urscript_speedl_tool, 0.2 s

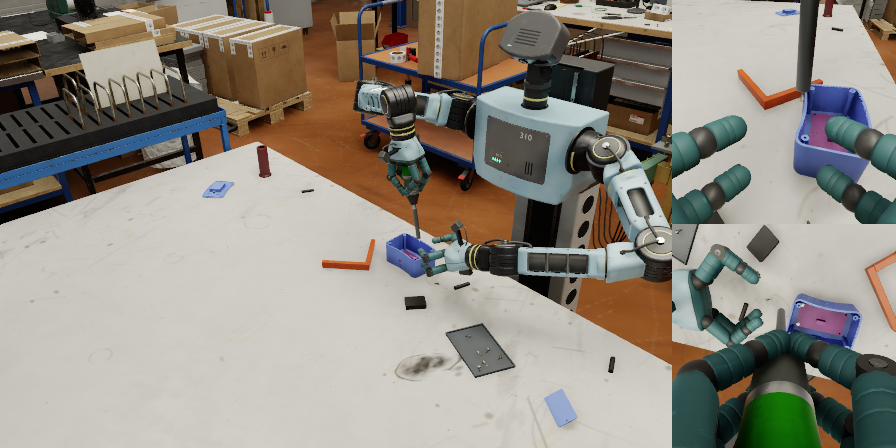R 145 664 1276, 13 99 -10, -73 16 66, 0, tips 21 -3 125, 19 8 128, -19 8 128, -19 -13 130. L 179 821 1226, -71 30 64, 67 0 74, 45, tips 19 32 116, 19 -30 115, -19 -30 115, -19 30 115. Base. Camera 929, -3 51 86, 100 6 0

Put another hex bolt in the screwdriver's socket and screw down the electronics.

speedl(in_tool([-0.074, 0.175, 0.059, -0.36, 0.00, 0.01]), a=5) # right
rq_move(255) # right
set_thumb([0.000, 0.000, 0.000]) # right
set_index([0.000, 0.000, 0.000]) # right
set_middle([0.000, 0.005, 0.000]) # right
set_ring([0.000, 0.000, 0.000]) # right
speedl(in_tool([0.027, 0.049, 0.088, -0.13, 0.03, 0.08]), a=5) # left
rq_move(134) # left
set_thumb([0.000, 0.000, 0.000]) # left
set_index([0.000, 0.000, 0.000]) # left
set_middle([0.000, 0.000, 0.000]) # left
set_ring([0.000, 0.000, 0.000]) # left
set_base([0.000, 0.000, 0.00])
